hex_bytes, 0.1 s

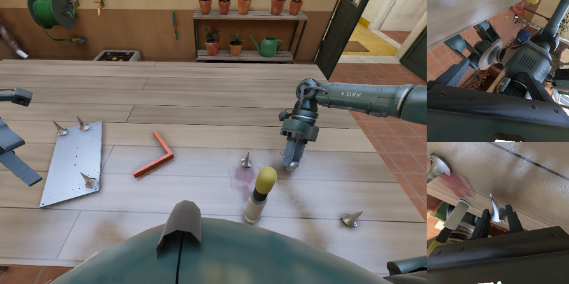R 230 454 320, -21 74 -64, 82 49 30, 32. L -296 237 168, 77 42 -49, 45 -89 -6, 110. Base. Camera 494, 0 75 66, 100 0 0

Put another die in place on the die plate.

80580B80786A89D5FDC5A800800800800800800000800800800
